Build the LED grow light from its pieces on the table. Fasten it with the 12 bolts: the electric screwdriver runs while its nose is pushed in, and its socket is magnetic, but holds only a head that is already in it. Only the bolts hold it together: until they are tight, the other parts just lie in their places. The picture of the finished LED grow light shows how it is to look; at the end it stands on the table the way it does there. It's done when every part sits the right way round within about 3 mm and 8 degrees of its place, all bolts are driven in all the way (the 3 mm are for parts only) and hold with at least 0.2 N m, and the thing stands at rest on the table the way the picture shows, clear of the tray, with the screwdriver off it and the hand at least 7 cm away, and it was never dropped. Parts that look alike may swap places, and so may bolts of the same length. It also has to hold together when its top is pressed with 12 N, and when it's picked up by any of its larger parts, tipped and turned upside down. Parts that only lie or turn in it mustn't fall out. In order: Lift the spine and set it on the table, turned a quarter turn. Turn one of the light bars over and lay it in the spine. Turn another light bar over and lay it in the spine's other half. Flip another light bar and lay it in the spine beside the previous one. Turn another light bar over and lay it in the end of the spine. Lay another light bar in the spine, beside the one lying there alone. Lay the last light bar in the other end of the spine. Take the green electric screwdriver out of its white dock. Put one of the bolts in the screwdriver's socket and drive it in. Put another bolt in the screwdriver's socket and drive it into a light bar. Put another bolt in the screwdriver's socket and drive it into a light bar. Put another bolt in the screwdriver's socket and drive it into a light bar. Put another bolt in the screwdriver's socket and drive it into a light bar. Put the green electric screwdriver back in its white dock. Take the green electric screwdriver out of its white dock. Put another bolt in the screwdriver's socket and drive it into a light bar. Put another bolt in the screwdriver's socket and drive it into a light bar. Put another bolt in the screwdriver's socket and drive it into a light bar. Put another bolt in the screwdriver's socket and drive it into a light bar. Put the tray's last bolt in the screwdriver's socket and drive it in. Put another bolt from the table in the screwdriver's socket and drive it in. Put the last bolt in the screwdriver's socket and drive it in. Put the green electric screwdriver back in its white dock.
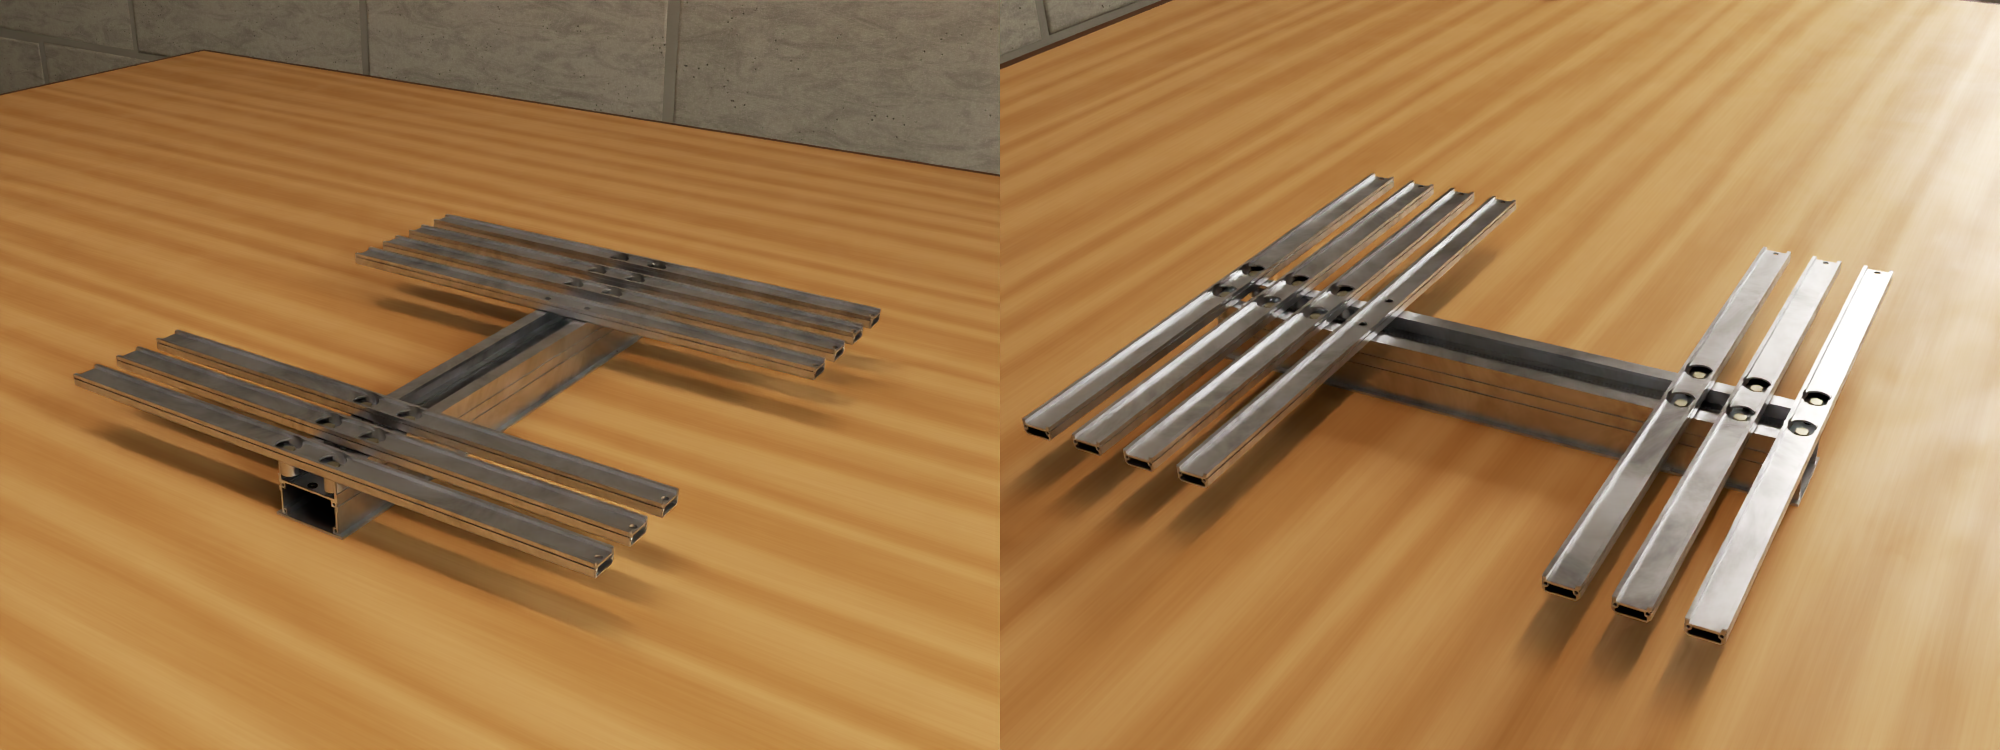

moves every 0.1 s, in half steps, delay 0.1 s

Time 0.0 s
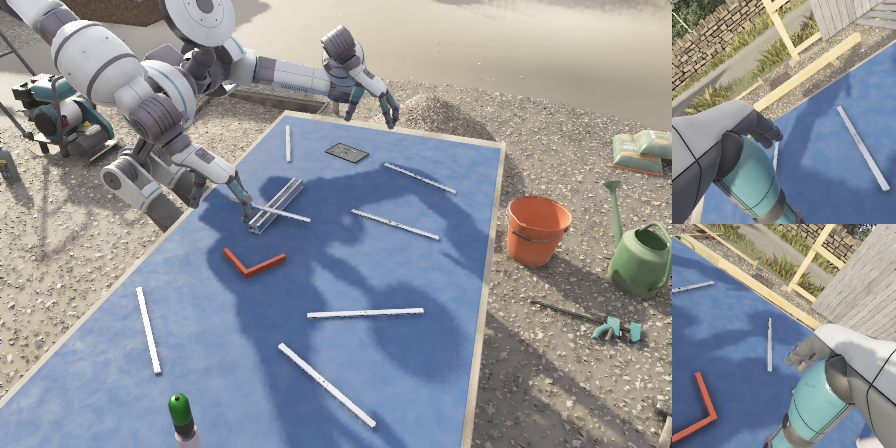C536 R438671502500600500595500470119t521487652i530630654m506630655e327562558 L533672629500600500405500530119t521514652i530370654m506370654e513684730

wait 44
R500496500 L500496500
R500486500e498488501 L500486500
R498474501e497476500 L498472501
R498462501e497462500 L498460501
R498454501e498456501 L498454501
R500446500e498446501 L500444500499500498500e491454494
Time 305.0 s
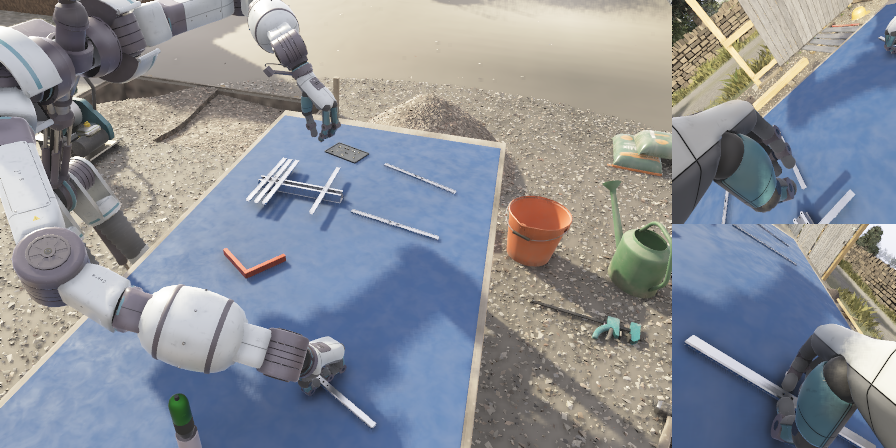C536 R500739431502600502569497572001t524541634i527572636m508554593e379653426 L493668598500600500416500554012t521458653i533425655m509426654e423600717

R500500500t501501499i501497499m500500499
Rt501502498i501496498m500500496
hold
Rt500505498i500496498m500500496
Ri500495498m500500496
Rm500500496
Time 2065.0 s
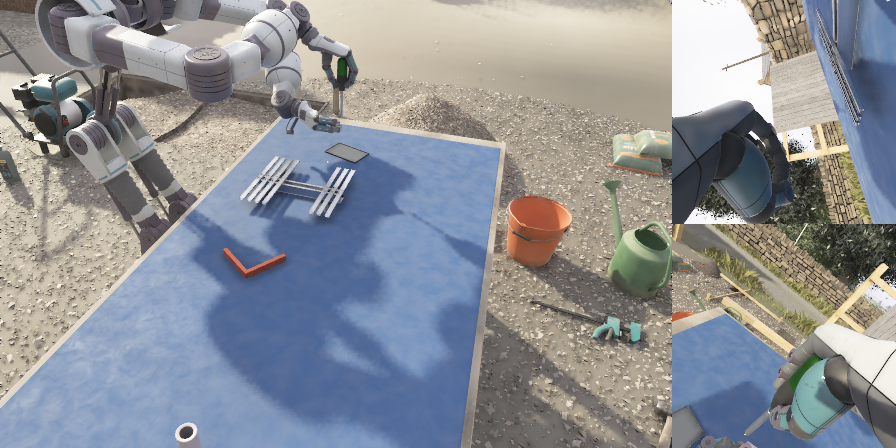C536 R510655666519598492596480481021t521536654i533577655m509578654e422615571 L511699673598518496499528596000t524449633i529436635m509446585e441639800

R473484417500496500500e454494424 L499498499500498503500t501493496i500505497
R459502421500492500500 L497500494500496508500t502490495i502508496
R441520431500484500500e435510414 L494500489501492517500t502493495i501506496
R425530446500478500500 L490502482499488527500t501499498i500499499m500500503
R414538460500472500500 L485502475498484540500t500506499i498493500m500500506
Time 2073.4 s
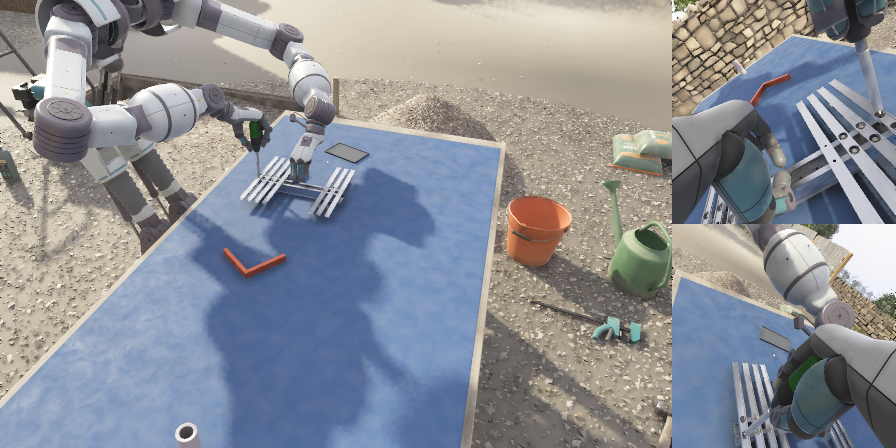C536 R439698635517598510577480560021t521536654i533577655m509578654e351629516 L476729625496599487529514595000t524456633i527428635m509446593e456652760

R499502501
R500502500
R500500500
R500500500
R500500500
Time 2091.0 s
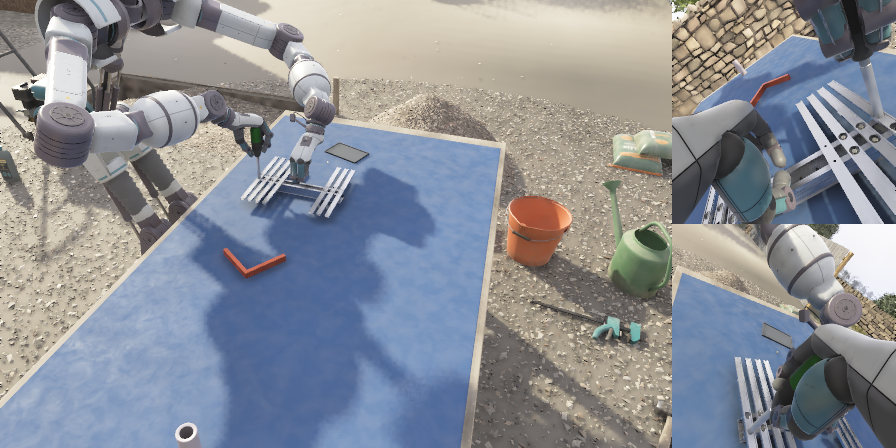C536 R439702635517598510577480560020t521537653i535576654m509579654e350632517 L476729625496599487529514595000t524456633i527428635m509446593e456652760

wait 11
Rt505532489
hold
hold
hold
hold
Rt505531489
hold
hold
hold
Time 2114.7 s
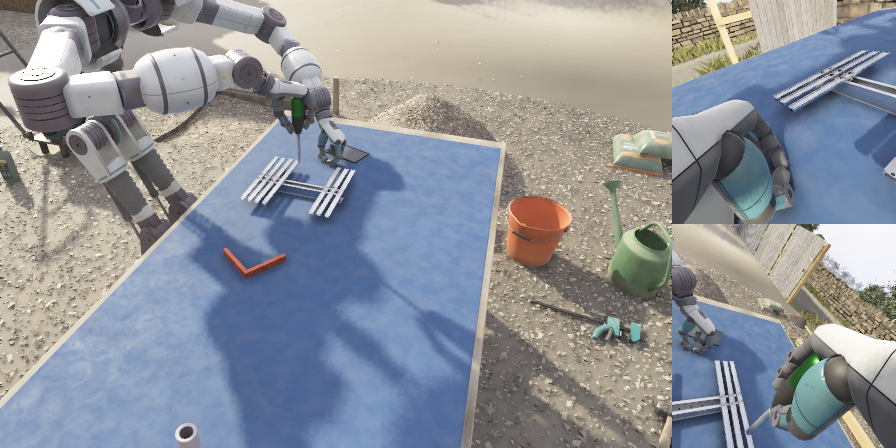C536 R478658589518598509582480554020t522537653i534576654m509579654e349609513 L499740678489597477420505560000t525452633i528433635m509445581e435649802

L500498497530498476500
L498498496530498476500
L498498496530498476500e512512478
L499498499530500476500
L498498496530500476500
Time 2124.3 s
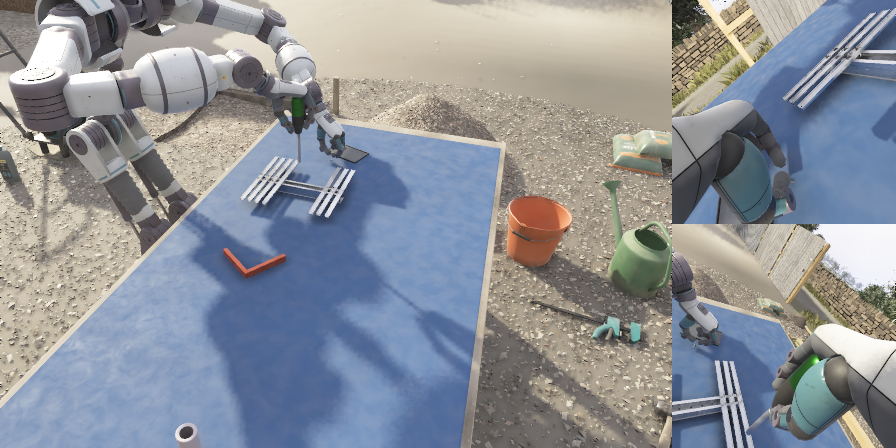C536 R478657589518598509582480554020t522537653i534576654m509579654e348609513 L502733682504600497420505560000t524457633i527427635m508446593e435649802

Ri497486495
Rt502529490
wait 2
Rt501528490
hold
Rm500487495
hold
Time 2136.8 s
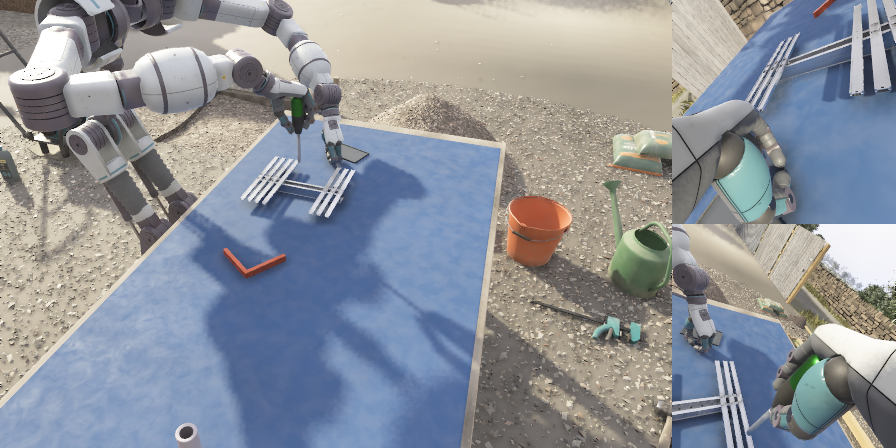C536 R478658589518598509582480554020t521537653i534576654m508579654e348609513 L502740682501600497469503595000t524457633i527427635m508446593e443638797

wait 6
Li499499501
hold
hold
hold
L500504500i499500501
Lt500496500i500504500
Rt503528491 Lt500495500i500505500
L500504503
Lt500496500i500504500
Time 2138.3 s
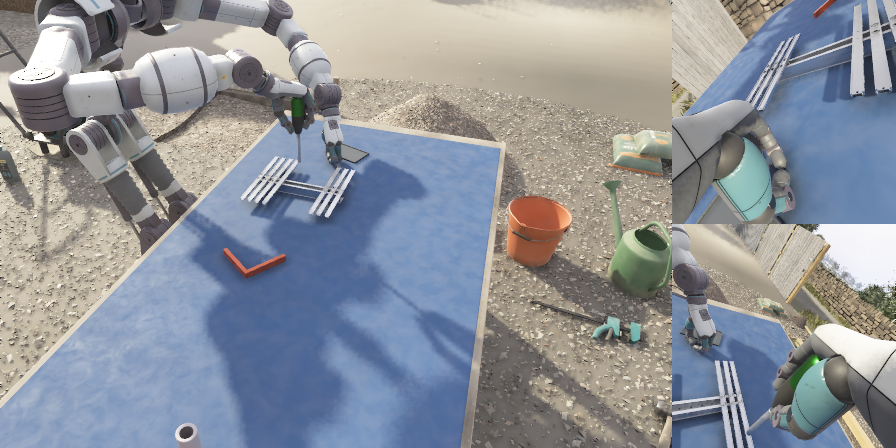C536 R478658589518598509582480554020t521537653i534576654m508579654e348609513 L502740682501600497469504595000t524453633i527431635m508446593e443638797

Lt500497500
Lt500501500i500501500
Lt500500499m500500497
Lt500499499i500501499m500500496
Li500501500m500500496
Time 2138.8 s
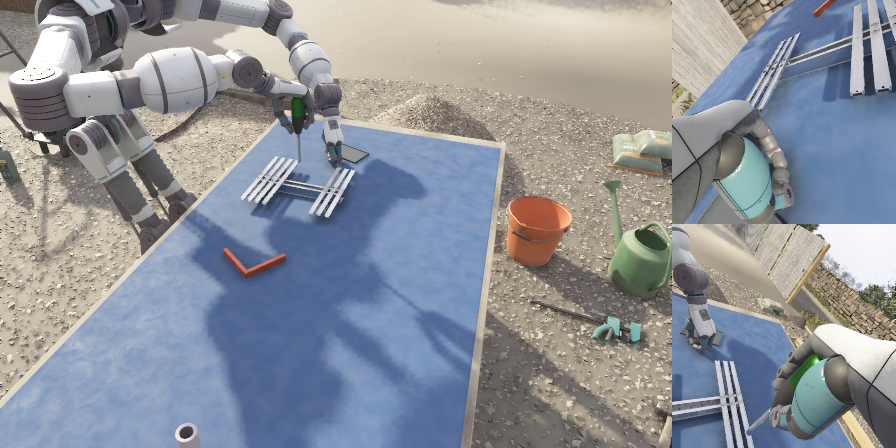C536 R478658589518598509582480554020t521537653i534576654m508579654e348609513 L502740682501600497469503595000t524451633i528434634m508446590e443638797

Lm500500497
Lm500500497
hold
hold
Rt502528491
hold
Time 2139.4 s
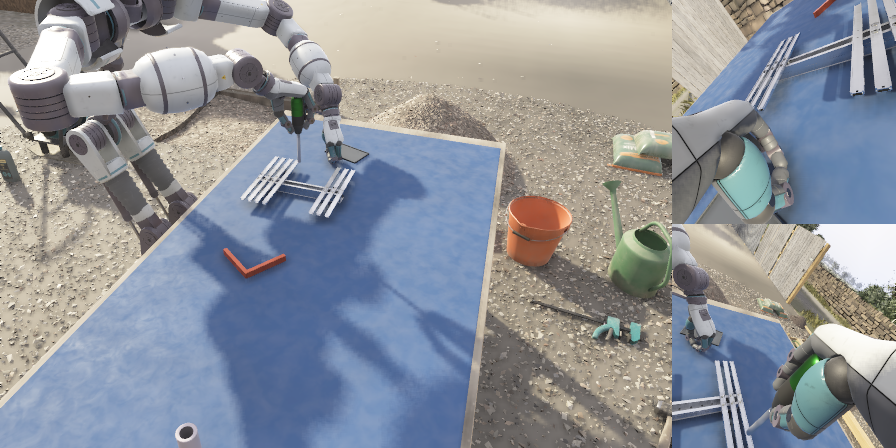C536 R478657589518598509582480554020t521537653i534576654m508579654e348609513 L502740682501600497469503595000t524450632i528434635m509446586e443638797

hold
Lt501498499i501503499
Lm500500499
Li500502499
L499500501m500500499
L499498501m500500499
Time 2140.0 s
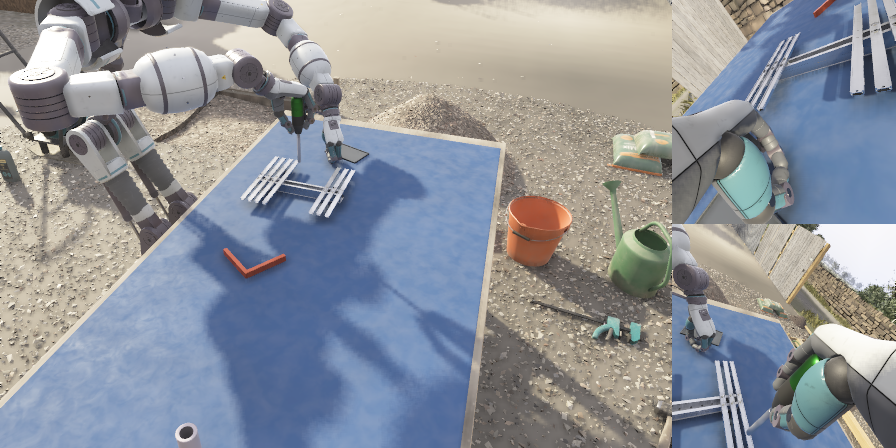C536 R478657589518598509582480554020t521537653i534576654m508579654e348609513 L502740682501600497469503595000t524450632i528434634m509446585e443638797

L500496500
L501494499
L500492500
L500490500
L500488500
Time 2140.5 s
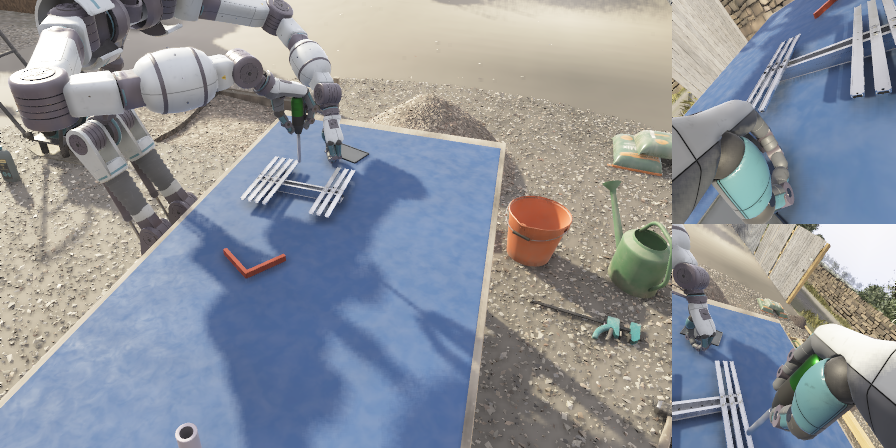C536 R478657589518598509582480554020t521537653i534576654m508579654e349609513 L502738682501600497469503595000t524450632i528434634m509446584e443637798

L500490500
L500494500
hold
hold
hold
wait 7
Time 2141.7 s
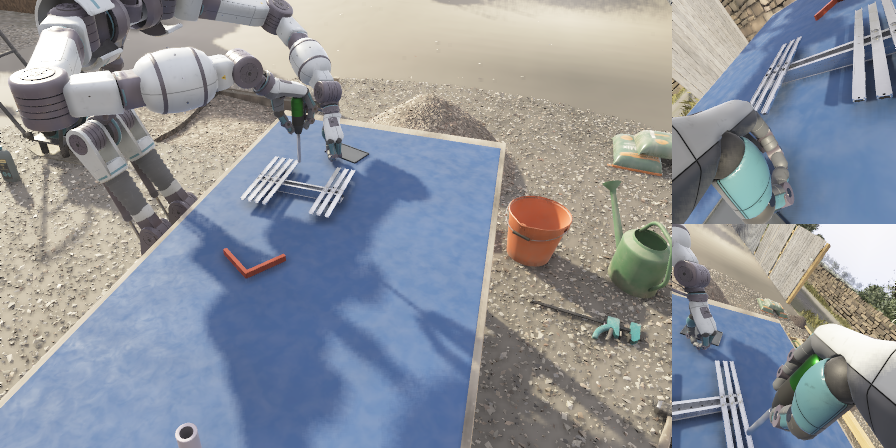C536 R478657589518598509582480554020t521537653i534576654m508579654e348609513 L502737682501600497469503595000t524450632i528434634m509446584e443637798

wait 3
R502498504500498500500 L500496500
R505496510500494500500 L500492500
R509496522500488500500 L500482500
R515496536500482500500 L500474500500500497500
R524496553500474500500 L500462500501500490500
R532494566500466500500 L500454497501500482500
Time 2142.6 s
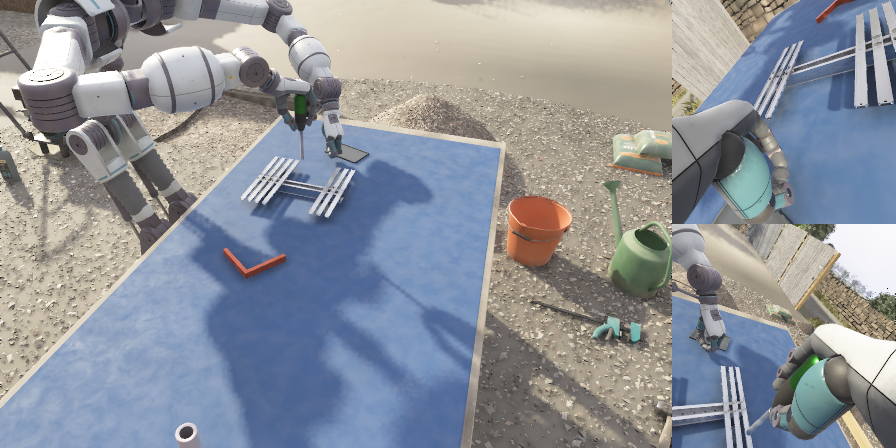C536 R482657597516598511573480566020t521537653i534576654m508579654e356610516 L503731682506600497469504595000t524450632i528434634m509446584e443635800

R535492571500464500500e579508530 L500452494501502470500
R533492570500464500500 L500454492500502459500
R532492568500464500500 L500458489500502453500e464534529
R530492567500466500500 L502458489500502450500
R530492564500468500500 L504464490501502449500t500498500
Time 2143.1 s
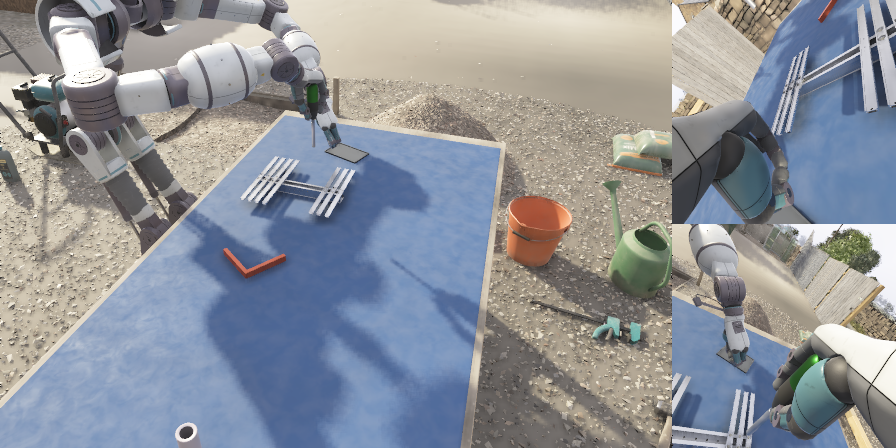C536 R489655613513598516551480584020t521537653i534576654m508579654e375613524 L504720680537593497473513595000t524450632i528434634m509446584e436638806

R532496566500466500500t501527491e578514549 L504466487501502443500
R535494568500464500500 L504466487501502441500
R535496574500462500500i498488496 L505464486501502438500i501503498
R536494578500460500500t502528491e589508575 L508462488501500435500
R536494581500460500500 L508464486501500435500
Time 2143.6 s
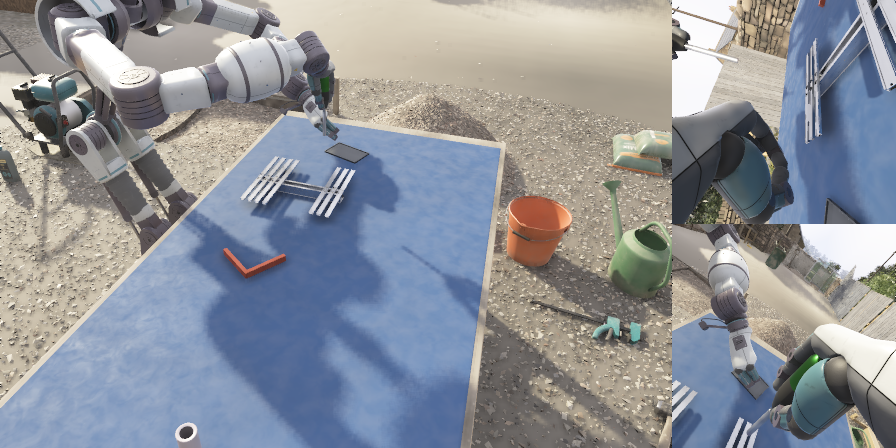C536 R497655631507598519522480596020t521537653i534576654m508579654e396618539 L508710676577564497484524596000t524450633i528434635m509446584e426654809

R539492581500460500500 L508466486501502435500i500503499
R536496581499462501500e586500595 L510472487501502441500e457578487
R537496584499464501500 L510476490501502449500t500498499
R532496588499468499500e572490598 L507480493500500462500
R527504591499474499500t502527491 L504490496501500473500
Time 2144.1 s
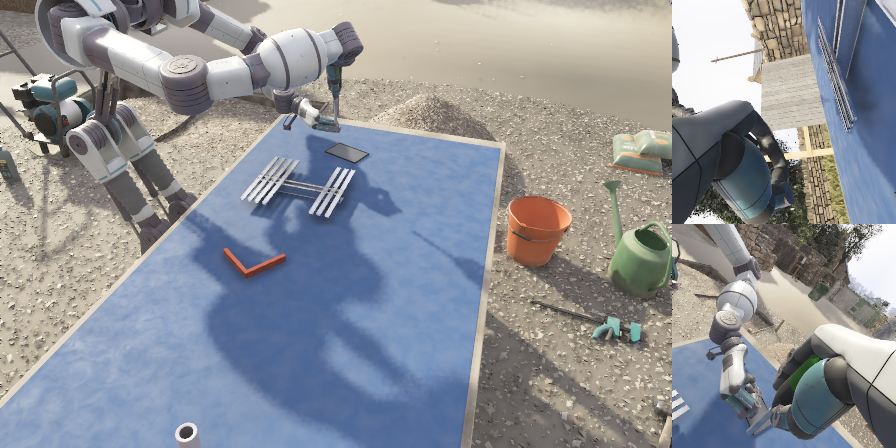C536 R507654655500598520487480597020t521537653i534576654m508579654e417618563 L511700673597522496497528596000t524450633i528435635m509446584e416670806

R520508587499484499500
R514518582500492500500e537504565
R510520565500496500500 L500500500500500497500
R506518547
R501516528
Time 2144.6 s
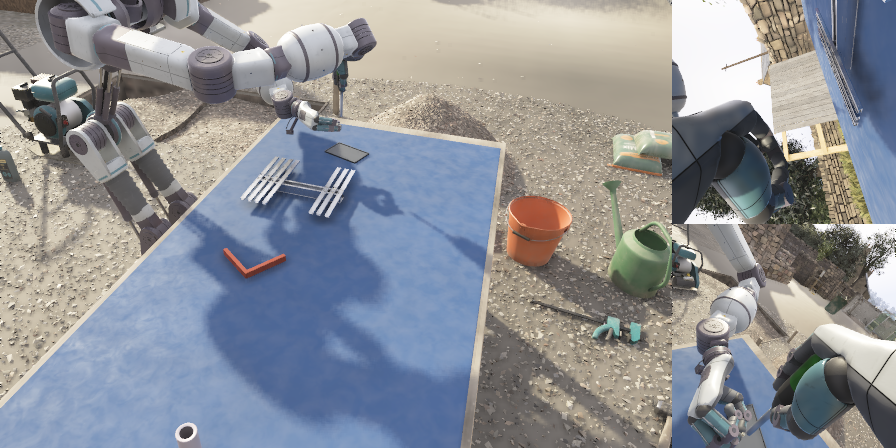C536 R510658671498598520481480596020t521537653i534576654m508579654e425619579 L511699673598517496499528596000t524450633i528435635m509446584e415673805

R499512513
R500506503
hold
hold
hold
hold
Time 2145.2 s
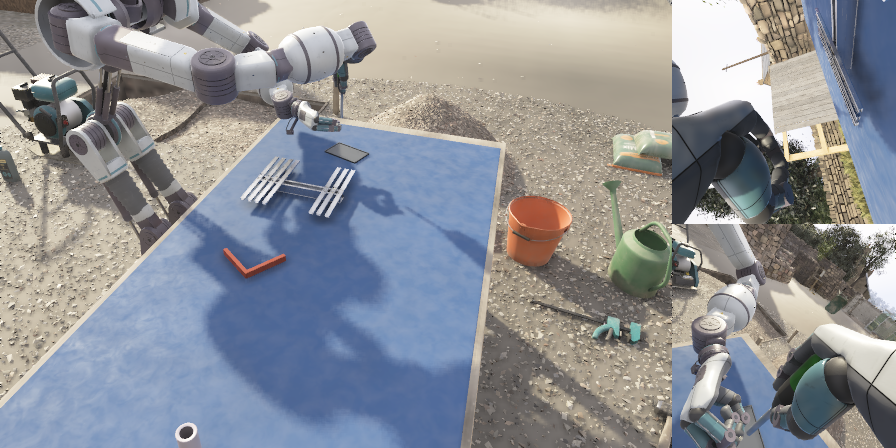C536 R510660673498598520481480596020t521537653i534576654m508579654e426620580 L511699673598517496499528596000t524450633i528435635m509446584e415673805

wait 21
R500502500
R497506500
R496514499
R497518497
R497520497499500501500
R497518497m500486494
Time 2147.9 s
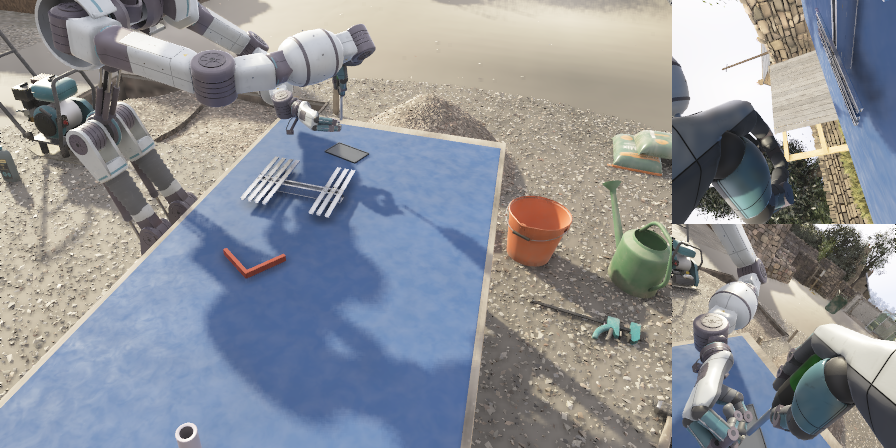C536 R510664672498598520481480596020t521537653i534576654m508579654e425622580 L511699673598517496499528596000t524450633i528435635m509446584e415673805

R497512500e500500497
R497508500 L500498500
hold
hold
R500500500
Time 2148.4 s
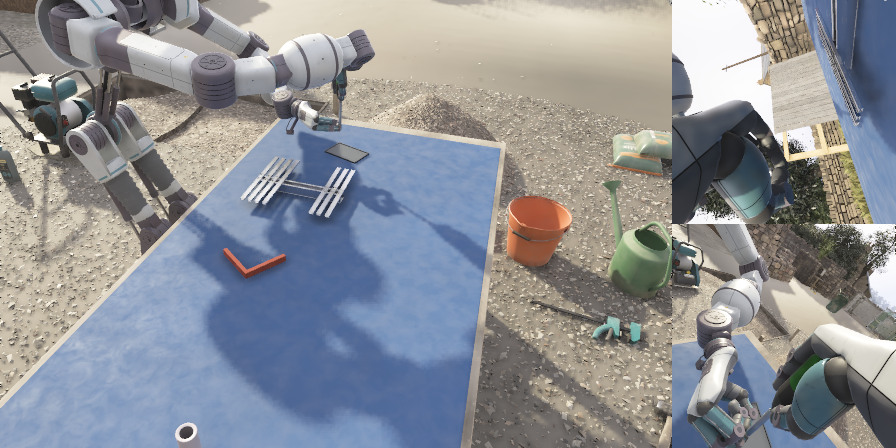C536 R509666672498598519481480596020t521537653i534576654m509579654e425623579 L511699673598517496499528596000t524450633i528435635m509446584e415673805

R500500500
hold
hold
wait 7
R500500500
hold
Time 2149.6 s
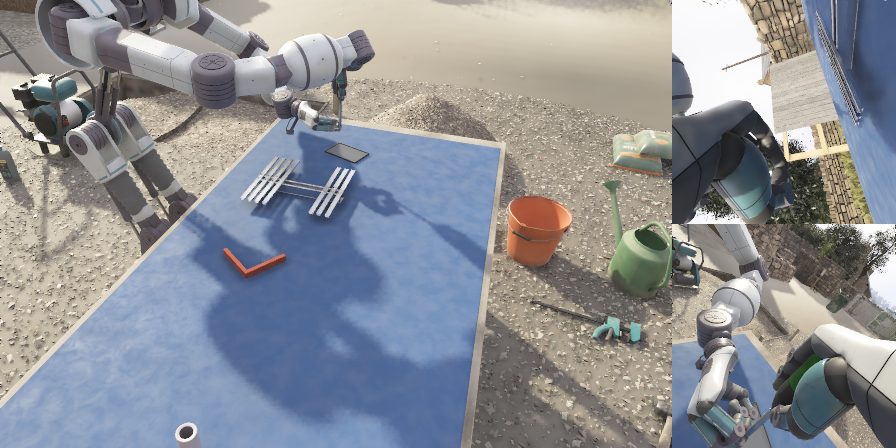C536 R509666672498598519481480596020t521537653i534576654m509579654e425623580 L511699673598517496499528596000t524450633i528435635m509446584e415673805

hold
R500500503
hold
hold
hold
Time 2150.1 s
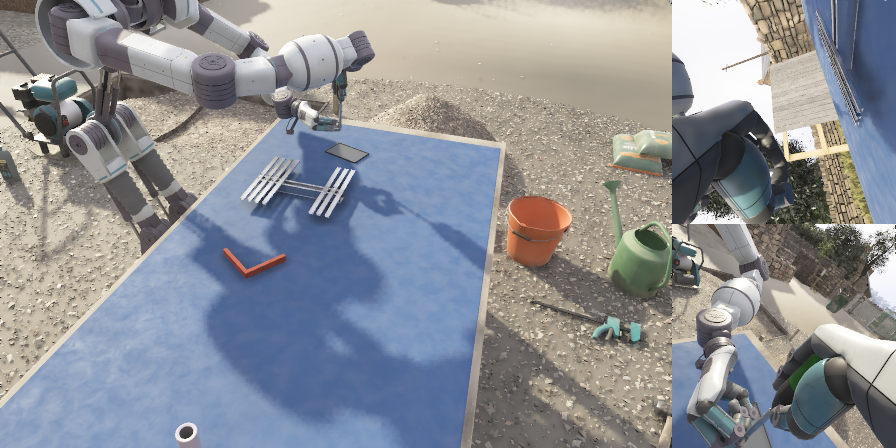C536 R509667673498598519481480596020t521537653i534576654m509579654e425623580 L511699673598517496499528596000t524450633i528435635m509446584e415673805

R500498500
R500500500
hold
hold
R500500503
R500498500
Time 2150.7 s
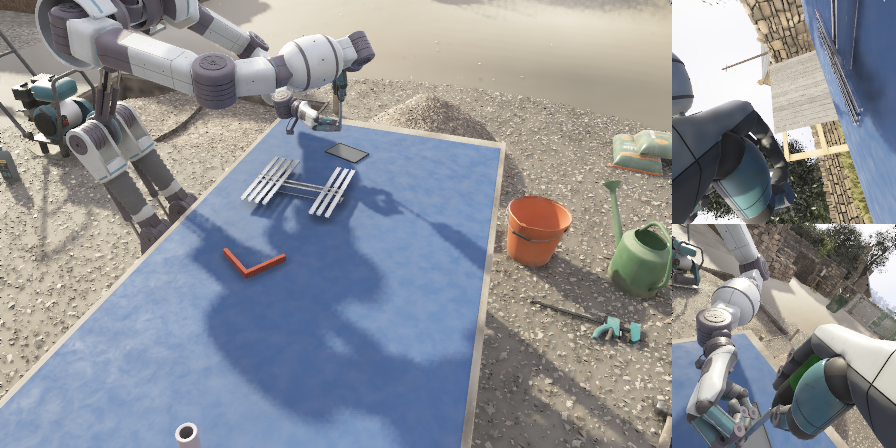C536 R510667673498598519481480596020t521537653i534576654m509579654e425623580 L511699673598517496499528596000t524450633i528435635m509446584e415673805

hold
hold
hold
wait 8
R499500501500506500500
R497500500500518500500t503528491
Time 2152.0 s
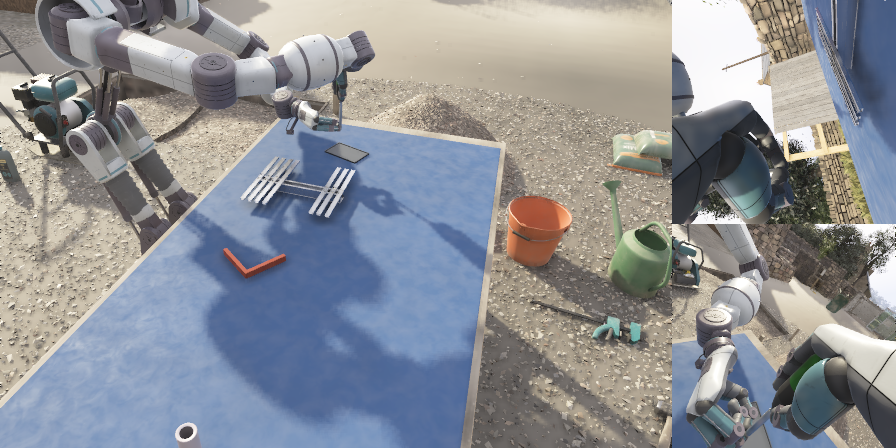C536 R510667673498598519482481596020t521537653i534576654m509579654e425623580 L511699673598517496499528596000t524450633i528435635m509446584e415673805

R497500500500528500500
R496498499501532499500
R497498500501532499500 Lt501497499
R497498500501532499500e479490458
R499500501500532500500
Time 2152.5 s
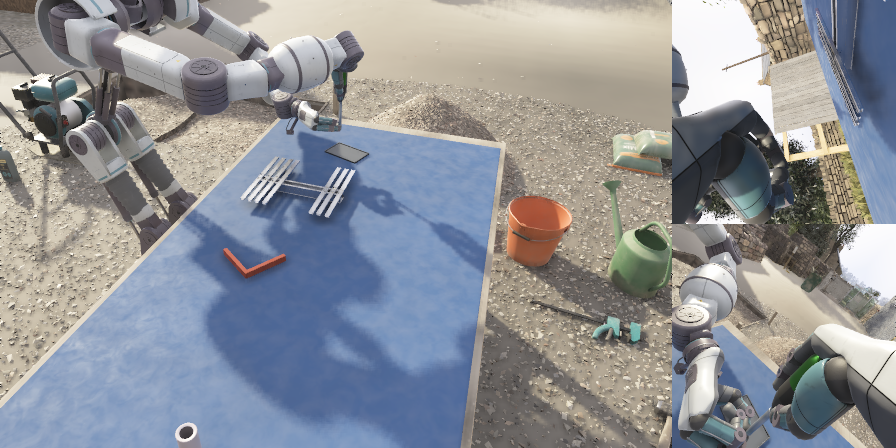C536 R509667673503598519508481598020t522537653i534576654m509579654e420623570 L511699673598517496499528596000t524450633i528435635m509446584e415673805

R499498501500534500500
R499498501501534499500t502527491
R497498500501532499500e483474468
R497500500501532499500
R499500501500532500500
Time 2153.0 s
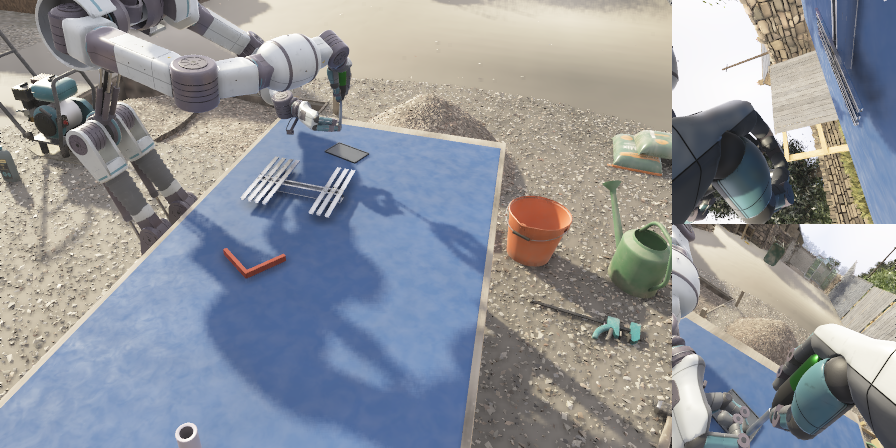C536 R509667673508598517535481592020t522537653i534576654m509579654e416617562 L511699673598517496499528596000t524450633i528435635m509446584e415673805

R499500501500534500500
R499498501500534500500t502528491e492452485
R497500503501532499500
R497498503501532499500
R497500500500532500500e497454497
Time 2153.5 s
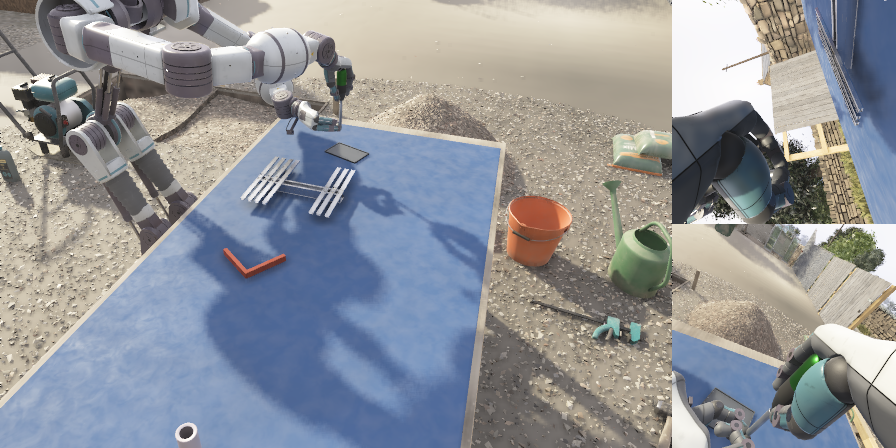C536 R509667674513598515560481577020t522537653i534576654m509579654e414607559 L511699673598517496499528596000t525450633i528435635m509446584e415673805

R499500501500532500500
R499500501499532499500
R497502503499532499500
R499498501500532500500t502527491
R500498503500534500500e507506510
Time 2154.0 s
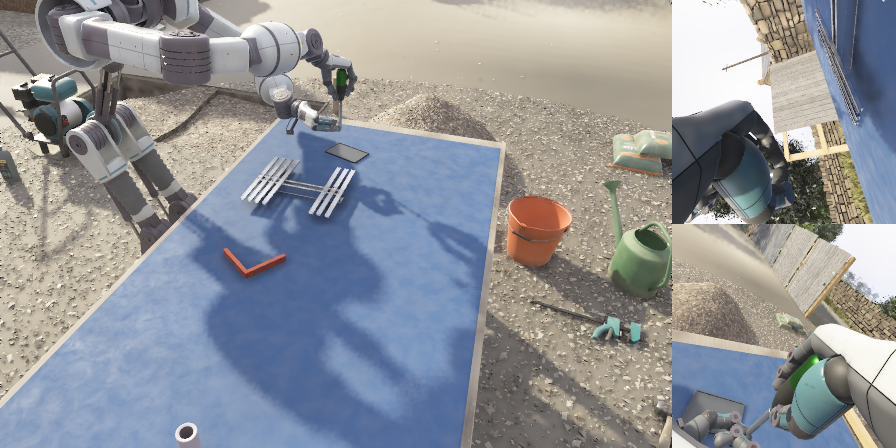C536 R509667674517598510581481555020t522537653i534576654m509579654e415602559 L511699673598517496499528596000t525450633i528435635m509446584e415673805

R500500503500534500500
R500500503499532499500
R500500503500532500500
R500500503500534500500e513506521
R500500503500534500500
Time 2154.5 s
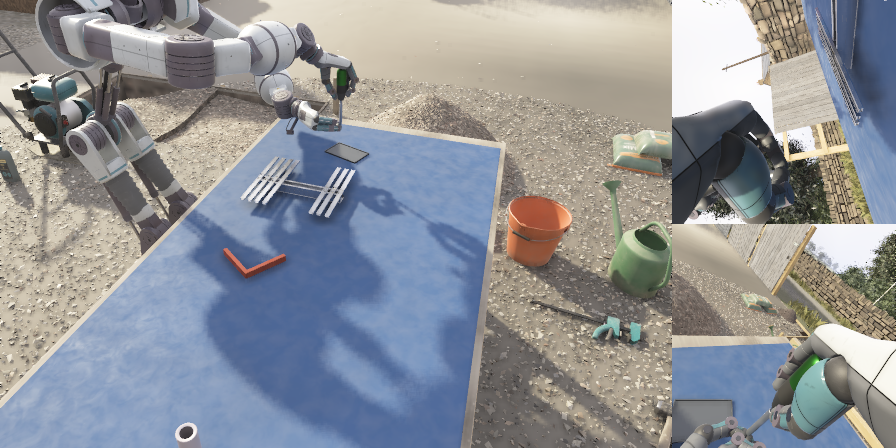C536 R510667674519598505594480529020t522537653i534576654m509579654e417605562 L511699673598517496499528596000t525450633i528435635m509446584e415673805

R499500504497532500500 Lt500497498
R499502504497532500500
R500500503497532500500 L500500500
R501500501499534501500e521500533
R500500503499534501500
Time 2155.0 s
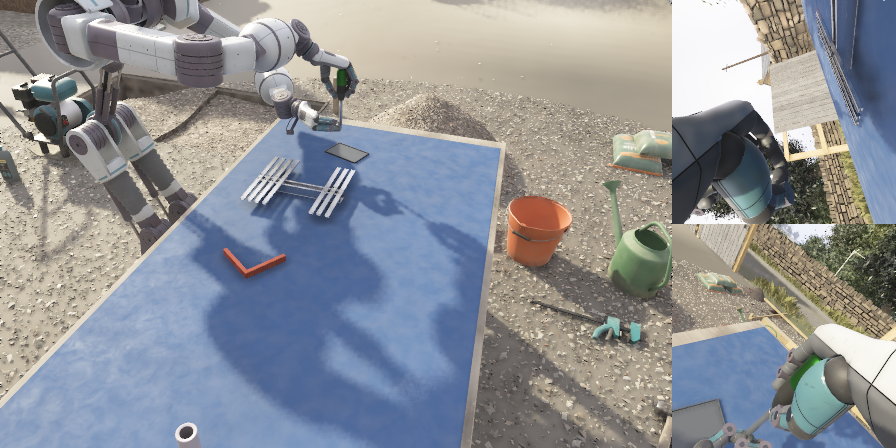C536 R510667674519598500598481502020t522537653i534576654m509579654e421606569 L511699673598517496499528596000t525450633i528435635m509446584e415673805

R500500503499534501500
R500498503497532500500
R500498500497526500500e515496533
R499498501499514501500
R500496500
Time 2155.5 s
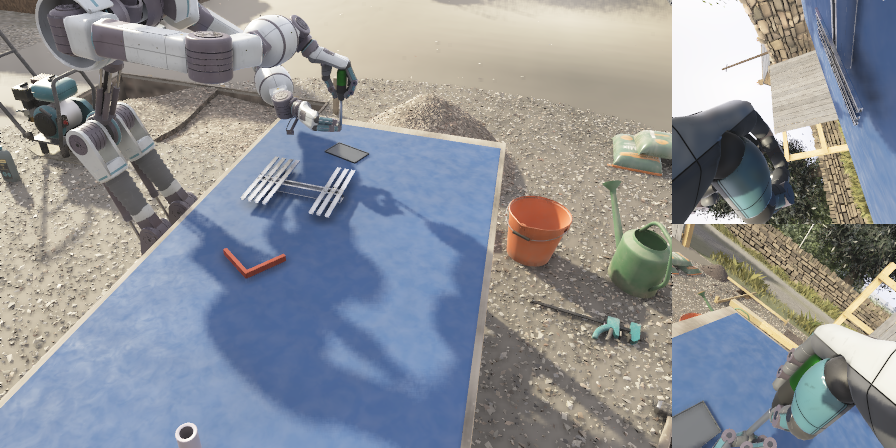C536 R510667674519598495596481482020t522537653i534576654m509579654e425606577 L512699673598517496499528596000t525450633i528435635m509446584e415673805

R499498501
R500492500499500499500
R500486500
R500482500
R500474500
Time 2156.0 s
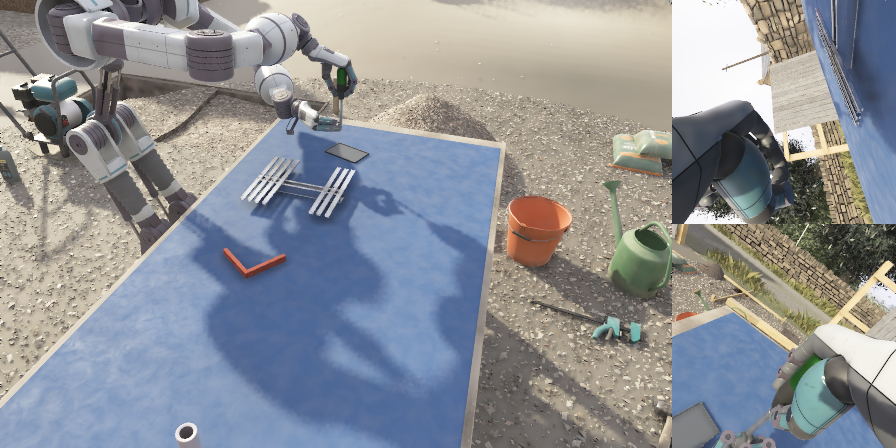C536 R510665674519598495596480482020t522537653i534576654m509579654e425605577 L511699673598517496499528596000t524450633i528435635m509446584e415673805

R500472500
R500474500
R500484500e500486500
R500490500
hold
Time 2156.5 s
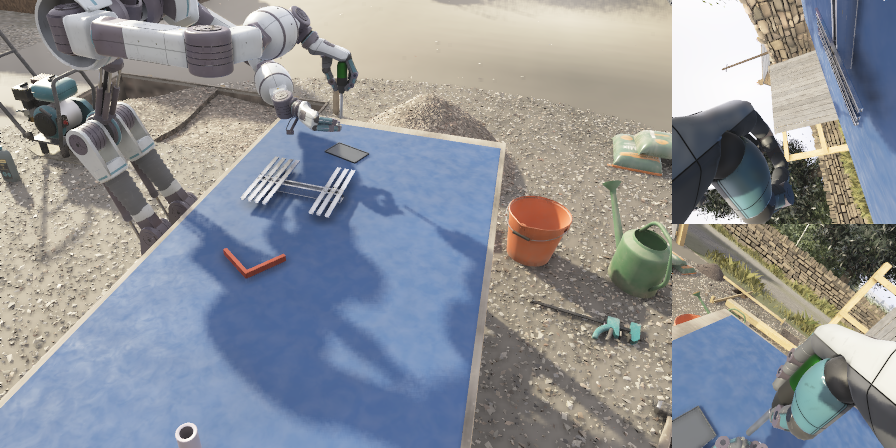C536 R510661674519598495596480482020t522537653i534576654m509579654e425602577 L511699673598517496499528596000t524450633i528435635m509446584e415673805

hold
Ri498489497
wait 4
Rt502526491 Lt500497498
Rm499487494
Ri498490496
Lt500497499
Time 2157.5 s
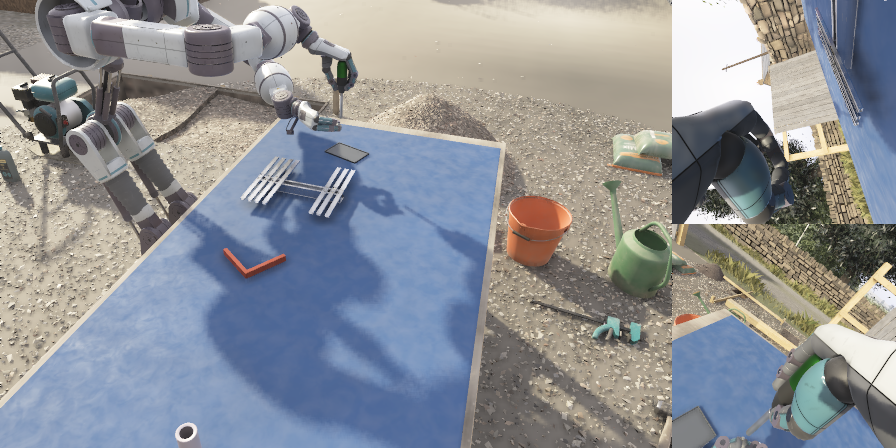C536 R510661674519598495596480482020t522537653i534576655m509579654e425602577 L511699673598517496499528596000t524450633i528435635m509446584e415673805

Rm500486494
Rt502528490i497488496
Rt502529489m500485493
hold
Rt502530489
Ri498487496
Rt502531489m499484493
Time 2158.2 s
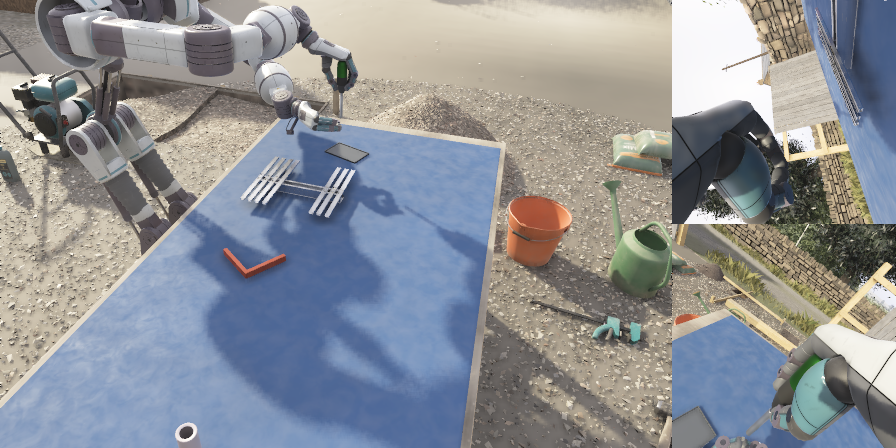C536 R510661674519598495596480482020t522537653i534576654m510579654e425602577 L511699673598517496499528596000t524450633i528435635m509446584e415673805

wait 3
Rt502530489
hold
Rt502530490m499485493
R499500499i498488496
R499504499
R497512500t502529490
R499520501
R499522501
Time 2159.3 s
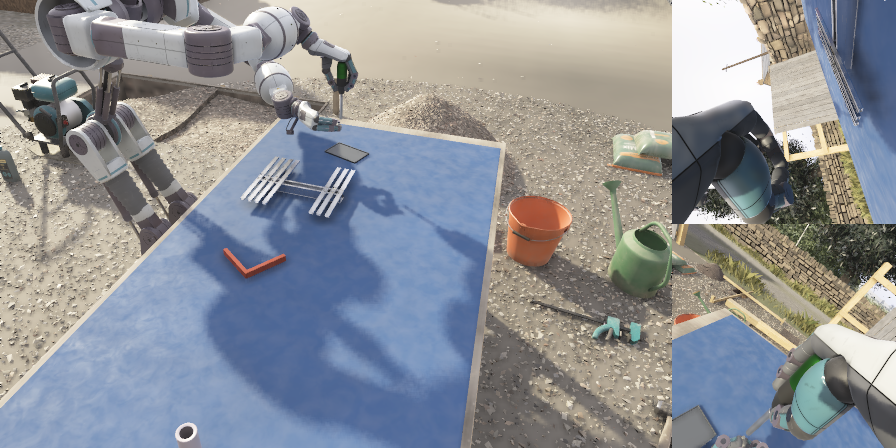C536 R510662674519598495596480482020t522537653i534576654m509579654e425604577 L511699673598517496499528596000t524450633i528435635m509446584e415673805

R499518501
R499512501t502528490i497489496
hold
R499502499
Rt502529490i498488496
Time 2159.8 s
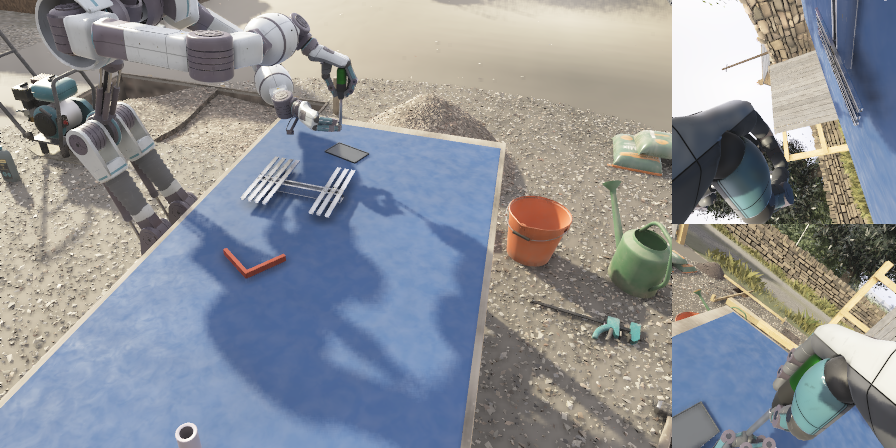C536 R510666674519598495596480482020t522537653i533576654m509579654e425606577 L511699673598517496499528596000t524450633i528435635m509446584e415673805

Rt502530489
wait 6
Rt502529490
R500498500
hold
R500500500 Lt500497498
hold
R500500500
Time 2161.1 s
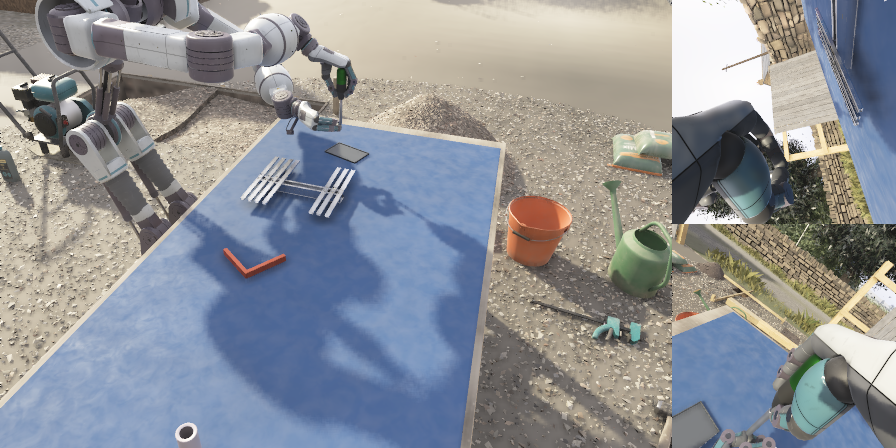C536 R510667674519598495596480482020t522537653i534576654m509579654e425606577 L511699673598517496499528596000t524450633i528435635m509446584e415673805

hold
R501500499
Re500494500
hold
R500498500
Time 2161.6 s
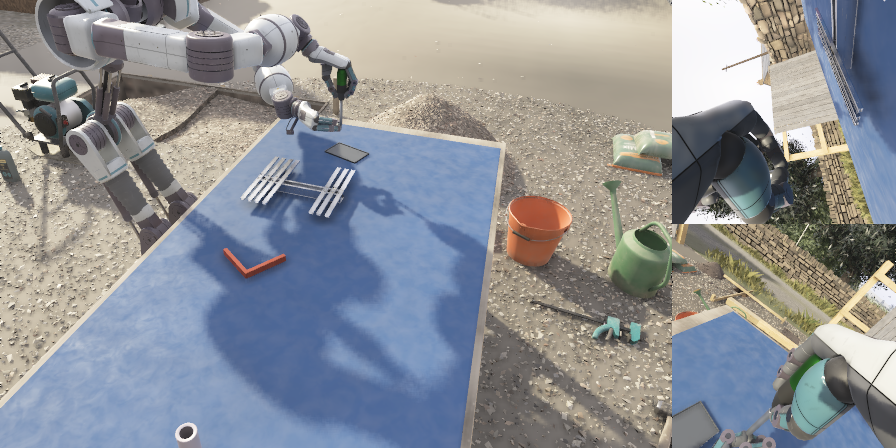C536 R510667674519598495596480482020t522537653i534576654m509579654e425606577 L512699673598517496499528596000t524450633i528435635m509446584e415673805

hold
R500500500
R500498500
hold
hold
